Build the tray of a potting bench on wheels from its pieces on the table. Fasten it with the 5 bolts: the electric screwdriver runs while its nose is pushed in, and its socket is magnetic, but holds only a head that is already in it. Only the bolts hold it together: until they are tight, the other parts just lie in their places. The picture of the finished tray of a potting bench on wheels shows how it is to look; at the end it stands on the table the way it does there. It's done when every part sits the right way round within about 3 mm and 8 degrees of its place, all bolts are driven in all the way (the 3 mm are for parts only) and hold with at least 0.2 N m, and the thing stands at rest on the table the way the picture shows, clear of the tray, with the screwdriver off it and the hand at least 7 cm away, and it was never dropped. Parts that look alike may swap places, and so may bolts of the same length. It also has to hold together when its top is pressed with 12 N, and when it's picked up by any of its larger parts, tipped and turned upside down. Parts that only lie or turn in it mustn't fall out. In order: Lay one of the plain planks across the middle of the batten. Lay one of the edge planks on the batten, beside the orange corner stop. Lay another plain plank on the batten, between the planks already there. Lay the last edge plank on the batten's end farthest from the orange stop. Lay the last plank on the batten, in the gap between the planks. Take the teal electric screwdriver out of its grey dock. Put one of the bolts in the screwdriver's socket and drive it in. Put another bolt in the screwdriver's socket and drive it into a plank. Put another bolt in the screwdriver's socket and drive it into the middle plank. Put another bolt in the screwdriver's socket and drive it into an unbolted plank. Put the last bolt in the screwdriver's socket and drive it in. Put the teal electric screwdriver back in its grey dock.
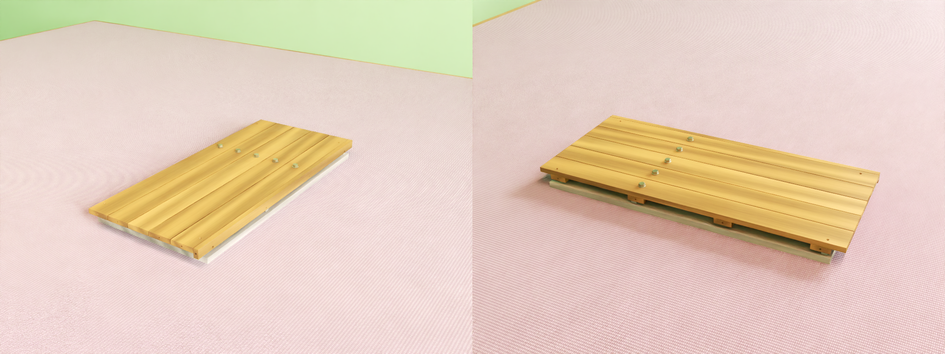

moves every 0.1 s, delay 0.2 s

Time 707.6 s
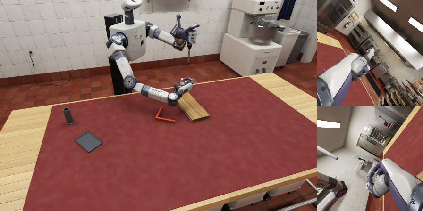C536 R543660555499479598600496501000t518541606i519554607m507545563r490543556l478542551e447664544 L540582538478497402403509522000t566405579i522456576m505459575r489461574l471455576e539632657

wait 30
R500500500501501500500 L500502500
R500500500503503498500 L500507500500499500500
R500501500504505496500 L499513499
R500501500505506494500e497514511 L498519499501498500500e496514501
R500500500505506495500 L498525499501497500500
R500501500505505495500e498514514 L499531499501495500500e492523502
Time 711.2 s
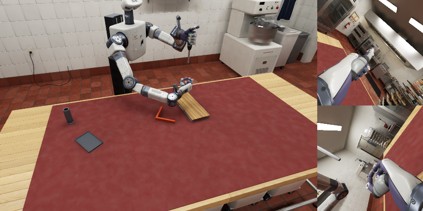C536 R543660555501477597600495498000t518541606i519554607m507545563r490543556l478542551e446666545 L540583538479497402403509521000t566405579i522456576m505459575r489461574l471455576e538635657

R500500500505504496500 L499535499500495500500
R500501500503503497500 L499535500500495500500e491525503
R500500500501501499500 L500533501500496500500
L501527500501497500500
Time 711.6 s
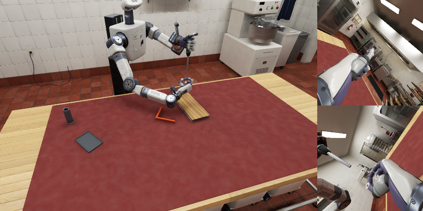C536 R544660555506469595599488489000t518541606i519554607m507545563r490543556l478542551e445671550 L540596538484497401402509515000t566405579i522456576m505459575r489461574l471455576e535643657

L501522499
L500515499
L500510499e498504502
R499499500
